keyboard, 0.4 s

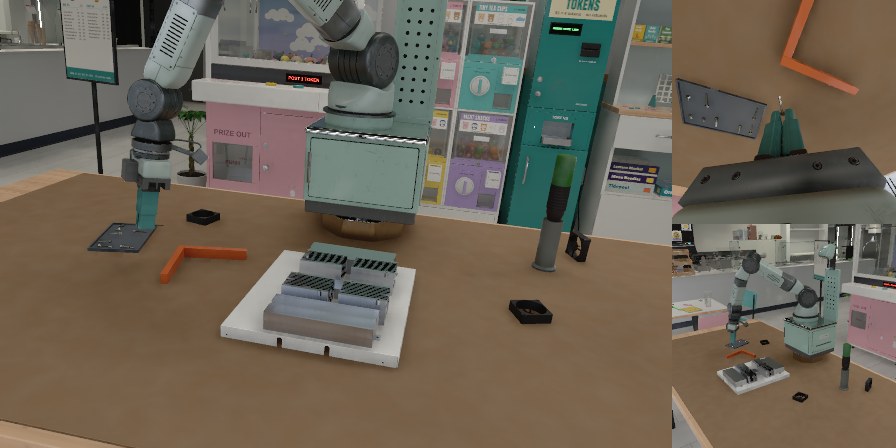R -331 353 956, -10 99 -7, 56 0 -83, 6. Camera 428, 2 33 94, 100 -7 0

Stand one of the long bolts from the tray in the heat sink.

> d80 r17 s45 q32 x3
